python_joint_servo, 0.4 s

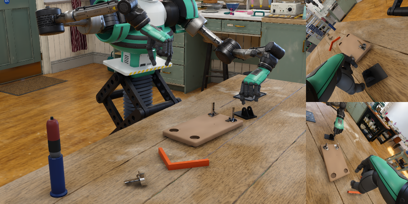R joints 124 83 -102 112 108 -66 -16, 469 -287 287, 0 1 -100, 71 70 1, 15, tips 15 26 124, 15 69 126, 6 43 74, -10 40 66, -22 39 59. L joints 53 24 -31 72 75 -96 -74, 539 136 77, 0 1 -100, 17 99 0, 35, tips 15 -13 124, 15 -81 125, 6 -44 74, -10 -40 66, -21 -39 60. Torso joints 232. Base. Camera 1516 -1206 594, -73 61 -31, 65 76 -1
right.servo_j([2.157, 1.442, -1.774, 1.955, 1.890, -1.143, -0.276])
right.gripper.move(0.015)
right.move_thumb(0.015, 0.026, 0.124)
right.move_index(0.015, 0.069, 0.126)
right.move_middle(0.006, 0.043, 0.074)
right.move_ring(-0.010, 0.040, 0.066)
right.move_little(-0.022, 0.039, 0.059)
left.servo_j([0.927, 0.415, -0.533, 1.259, 1.317, -1.678, -1.289])
left.gripper.move(0.035)
left.move_thumb(0.015, -0.013, 0.124)
left.move_index(0.015, -0.081, 0.125)
left.move_middle(0.006, -0.044, 0.074)
left.move_ring(-0.010, -0.040, 0.066)
left.move_little(-0.021, -0.039, 0.060)
torso.move(0.232)
base.move(0.000, 0.000, 0.000)

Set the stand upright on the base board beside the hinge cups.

right.move_thumb(0.015, 0.026, 0.125)
right.move_index(0.015, 0.068, 0.126)
right.move_middle(0.006, 0.044, 0.074)
right.move_ring(-0.010, 0.041, 0.066)
right.move_little(-0.021, 0.039, 0.059)
left.servo_j([0.863, 0.443, -0.527, 1.317, 1.317, -1.656, -1.289])
left.move_middle(0.006, -0.044, 0.075)
left.move_little(-0.021, -0.039, 0.059)
